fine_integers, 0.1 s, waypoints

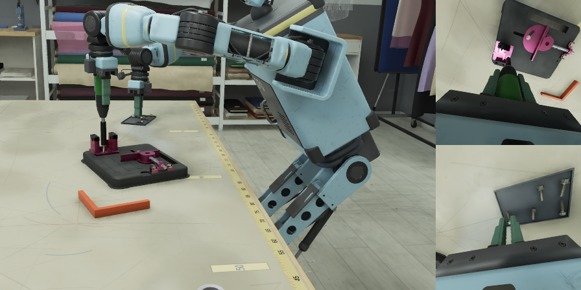R 508 -329 46, 4 12 -99, -39 -91 -13, 11. L 622 148 192, 0 -1 -100, -43 90 -1, 36. Base. Camera 567 1636 488, -18 -94 -28, -98 18 4
50829,-32931,4578,-29579,5972,-304,1059,62152,14784,19202,6883,-30611,146,3587,0,0,0

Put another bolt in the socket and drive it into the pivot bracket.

50793,-32930,4591,-29575,6025,-169,1059,62154,14658,19240,6849,-30617,157,0,-1,29,-3
